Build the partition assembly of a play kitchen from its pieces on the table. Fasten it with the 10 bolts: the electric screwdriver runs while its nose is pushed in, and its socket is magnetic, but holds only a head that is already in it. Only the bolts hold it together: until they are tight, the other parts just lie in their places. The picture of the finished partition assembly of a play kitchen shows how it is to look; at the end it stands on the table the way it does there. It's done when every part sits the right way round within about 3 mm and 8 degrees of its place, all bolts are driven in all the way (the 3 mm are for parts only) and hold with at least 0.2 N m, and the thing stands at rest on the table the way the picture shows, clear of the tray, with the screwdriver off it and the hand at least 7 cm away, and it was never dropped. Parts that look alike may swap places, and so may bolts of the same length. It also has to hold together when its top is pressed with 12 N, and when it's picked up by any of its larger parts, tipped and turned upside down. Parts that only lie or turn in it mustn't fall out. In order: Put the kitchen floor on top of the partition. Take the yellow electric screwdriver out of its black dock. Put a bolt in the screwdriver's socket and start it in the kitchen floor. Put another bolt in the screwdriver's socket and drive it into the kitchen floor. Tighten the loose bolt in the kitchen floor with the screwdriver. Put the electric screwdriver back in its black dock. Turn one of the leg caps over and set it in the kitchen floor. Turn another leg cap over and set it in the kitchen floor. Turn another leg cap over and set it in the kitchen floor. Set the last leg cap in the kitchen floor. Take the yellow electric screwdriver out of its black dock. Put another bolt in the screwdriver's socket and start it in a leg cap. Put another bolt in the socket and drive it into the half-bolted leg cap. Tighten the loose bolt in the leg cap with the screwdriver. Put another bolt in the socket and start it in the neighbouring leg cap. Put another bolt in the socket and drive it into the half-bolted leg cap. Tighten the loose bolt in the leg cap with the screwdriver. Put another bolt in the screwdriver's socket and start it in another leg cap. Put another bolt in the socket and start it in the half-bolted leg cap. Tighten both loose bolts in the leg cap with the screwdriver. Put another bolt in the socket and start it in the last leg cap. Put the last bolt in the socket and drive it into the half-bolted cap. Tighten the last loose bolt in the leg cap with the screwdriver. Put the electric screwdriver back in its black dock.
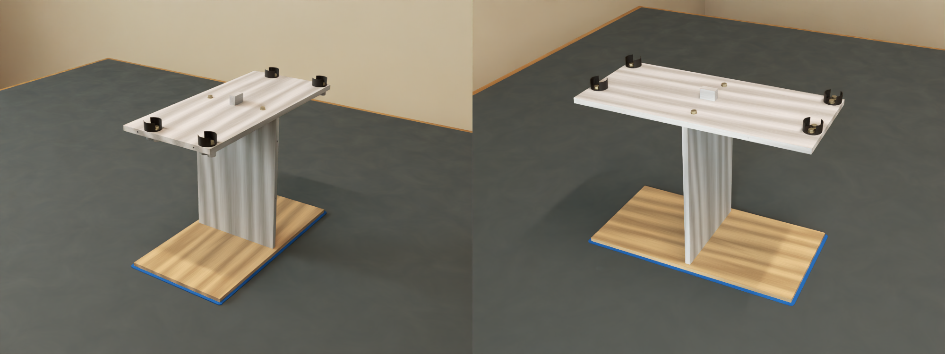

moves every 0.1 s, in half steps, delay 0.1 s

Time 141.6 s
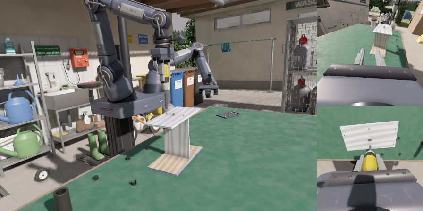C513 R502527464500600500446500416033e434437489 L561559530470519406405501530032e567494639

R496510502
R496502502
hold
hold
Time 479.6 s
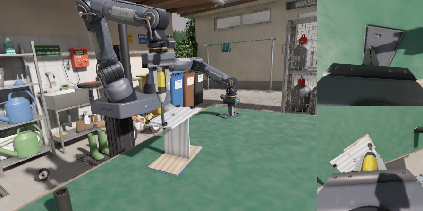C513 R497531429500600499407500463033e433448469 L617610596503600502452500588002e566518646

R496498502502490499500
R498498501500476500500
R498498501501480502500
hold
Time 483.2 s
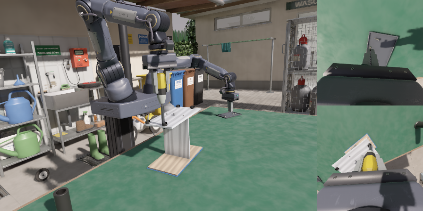C513 R497532429499600500410499456033e433449468 L611598589501600494447506585002e564511650

L429452415456476520500e477520533
L429456416455476523500
L431458416454476525500
L430458412455478527500
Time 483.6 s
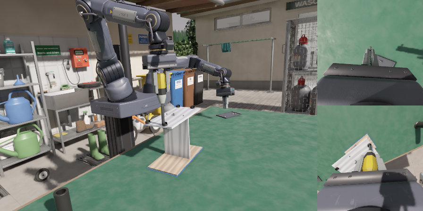C513 R497532429499600499410499456033e434449468 L597588571490593463432521571002e559516656

L429458410456478529500
L429456410458480530500
L430454412459480532500
L430452414460482534500
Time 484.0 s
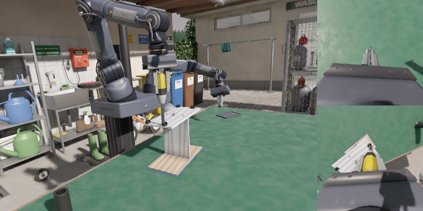C513 R497532429499600499411499455033e434449468 L583580553481574435418524552002e556526658

L431454416459484536500
L436454416460488535500
L436450416460488535500
L435448414464490534500
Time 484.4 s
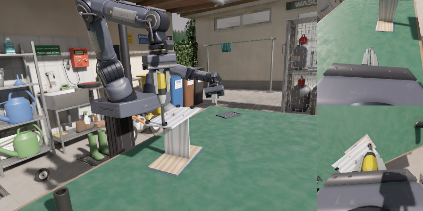C513 R497532429499600499410499456033e434449468 L569570535473545415408514536002e553542655

L438450417469494530500
L448452424477496522500
L457454436486498514500
L473460455494498507500
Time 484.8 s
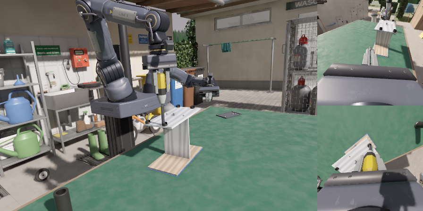C513 R497532429499600500410499456033e434449468 L557560518471522407405501530002e556550647

L485470474496500502500
L493482488
L496492495
hold
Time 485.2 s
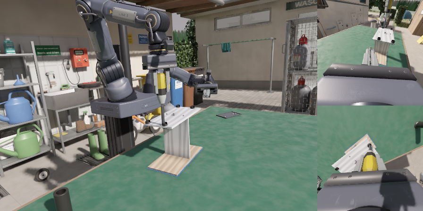C513 R497532429499600500410499456033e434449468 L555555512470519407405501530002e559548644

hold
hold
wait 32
R496496502
R498482501
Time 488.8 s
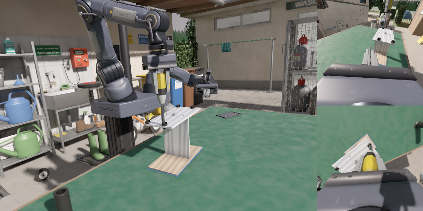C513 R497532429500600500410499456033e433449468 L555555512470519407405501531002e559548644

R502468510
R510454520500496500500 L499498503
R526450543499488498500
R542456565499480498500
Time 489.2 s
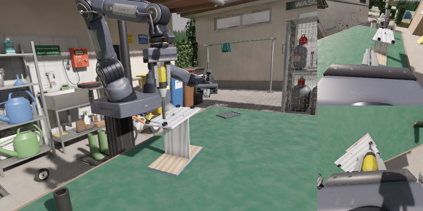C513 R499524433500600500412500452033e433446471 L555554512470519407405501531002e559548644

R555462583500472500500
R561466587500464500500e525502503
R561472587502460499500
R562474589502458499500
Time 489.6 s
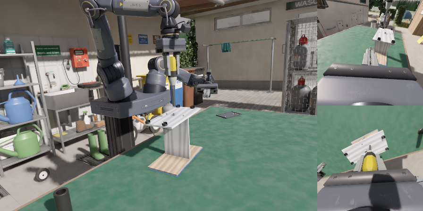C513 R512518451500600500426500432033e438446473 L555555512470519407405501531002e559549644

R562476589500458500500
R564478595500458500500
R562482594500460500500
R560482594502460499500
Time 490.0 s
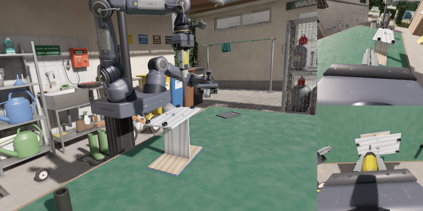C513 R526514470500600500450500413033e448447473 L555555512470519407405501530002e559548644

R560484590502460499500
R563488591502458499500e571522506
R565492590500458500500
R562494589499458498500
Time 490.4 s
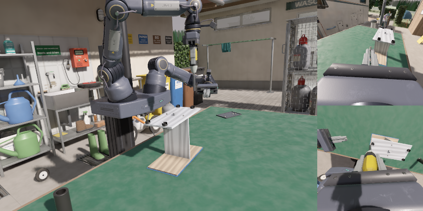C513 R539512489499600500478500402033e462450475 L555555512470519407405501530002e559549644

R559498588499462498500
R557504587500468500500
R545514573502478499500
R532522552502486499500e547524515
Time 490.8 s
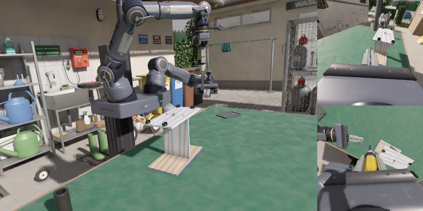C513 R552513507499600500501500400033e477455482 L555555513470519407405501530002e559548644

R515526526
R502526510
R496516502499500498500
hold
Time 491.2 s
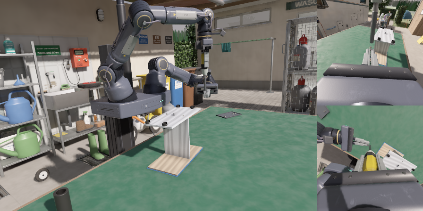C513 R554518510500600500504500400033e480457482 L555555512470519407405501531002e559548644

hold
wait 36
R497498503
R499500507
R500500511
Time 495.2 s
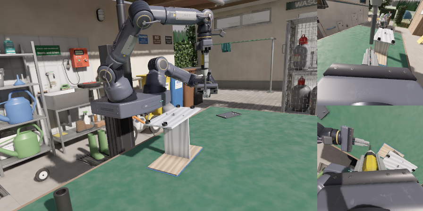C513 R554519511500600500504500400033e481457482 L555555513470519407405501531002e559549644

R502498510
R500498506
R497502503
R496502500
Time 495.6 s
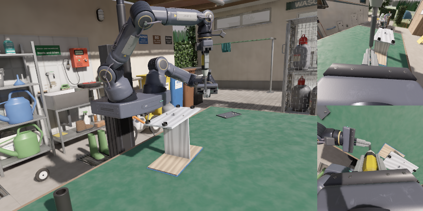C513 R555519512500600500504500400033e482457483 L555555513470519407405501531002e559549644

R496502500
hold
hold
R497498499 L497496499
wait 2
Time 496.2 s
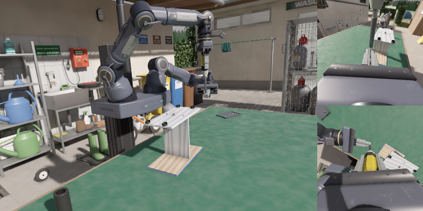C513 R555520512500600500504500400033e482457483 L555555512470520407405501531002e559548644

hold
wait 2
R496498502500514500500
R499498503500532500500
R501498502500550500500
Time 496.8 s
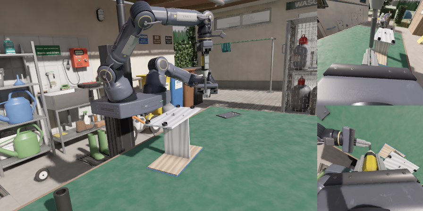C513 R555520512500600500497500400033e482457484 L555555512470520407405501531002e559548644

R500500500502562499500
R497500497502566499500
R494500496501566497500e495494504
R493498499499562498500
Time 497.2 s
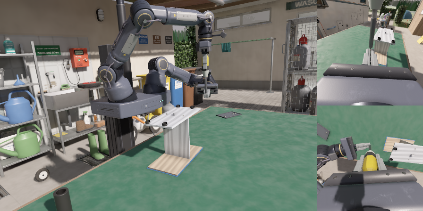C513 R555520512499600500455500411033e481455486 L555555512470520407405501531002e559548644

R494498500500560500500
R497498503500550500500
R499500503500538500500
R499500503500514500500
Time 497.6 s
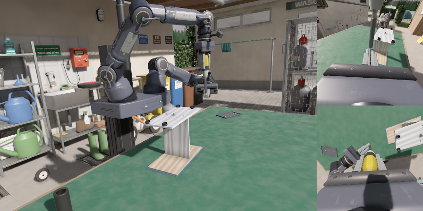C513 R555520512500600500423500436033e480453488 L555555512470520407405501531001e559548644

R497500499502488499500
R497500499502458499500
R496500500502432499500
R496500502500420500500e507516480
